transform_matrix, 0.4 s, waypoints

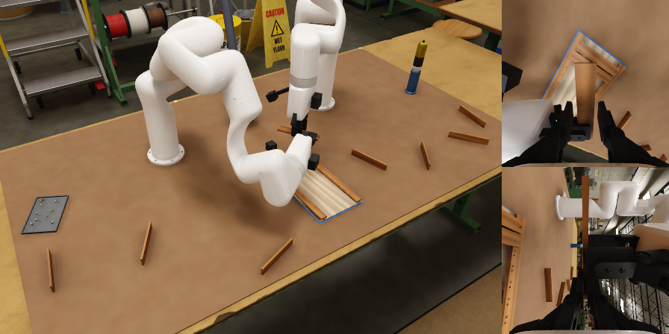R 406 11 151, -57 82 0, 0 0 100, 5. L 363 2 175, 0 -1 -100, -57 82 -1, 36. Camera 1214 -668 900, -67 39 -64, 51 86 -1
right matrix: -0.822 -0.001 -0.569 0.406 -0.569 0.005 0.822 0.011 0.002 1.000 -0.004 0.151; gripper: 0.005
left matrix: -0.823 -0.568 0.001 0.363 -0.568 0.823 -0.006 0.002 0.003 -0.006 -1.000 0.175; gripper: 0.036

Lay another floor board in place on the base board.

right gripper: 0.000
left matrix: -0.823 -0.568 -0.002 0.363 -0.568 0.823 -0.005 0.001 0.004 -0.003 -1.000 0.175; gripper: 0.018
